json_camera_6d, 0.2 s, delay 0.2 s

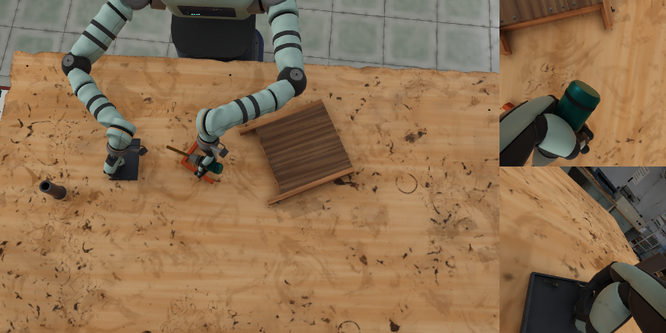R -447 17 1506, 0 25 97, -63 75 -20, 0, tips 14 33 90, 16 44 91, 6 37 58. L -155 27 1352, -52 83 20, -32 4 -95, 0, tips 11 -42 99, 16 -41 102, 4 -30 97. Base. Camera 1466, 1 -25 -97
{"right": {"position": [-0.447, 0.017, 1.506], "rotation": [0.773, 0.614, -0.158, -0.634, 0.748, -0.196], "gripper": 0.000, "thumb": [0.014, 0.033, 0.090], "index": [0.016, 0.044, 0.091], "middle": [0.006, 0.037, 0.058]}, "left": {"position": [-0.155, 0.027, 1.352], "rotation": [0.794, 0.557, -0.244, -0.316, 0.035, -0.948], "gripper": 0.000, "thumb": [0.011, -0.042, 0.099], "index": [0.016, -0.041, 0.102], "middle": [0.004, -0.030, 0.097]}, "base": [0.000, 0.000, 0.000]}

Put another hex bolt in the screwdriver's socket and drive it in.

{"right": {"position": [-0.447, 0.017, 1.506], "rotation": [0.773, 0.614, -0.158, -0.634, 0.748, -0.196], "gripper": 0.000, "thumb": [0.014, 0.034, 0.089], "index": [0.016, 0.042, 0.091], "middle": [0.005, 0.037, 0.059]}, "left": {"position": [-0.155, 0.026, 1.351], "rotation": [0.794, 0.558, -0.243, -0.316, 0.037, -0.948], "gripper": 0.000, "thumb": [0.020, -0.060, 0.088], "index": [0.017, -0.031, 0.097], "middle": [0.004, -0.030, 0.098]}, "base": [0.000, 0.000, 0.000]}
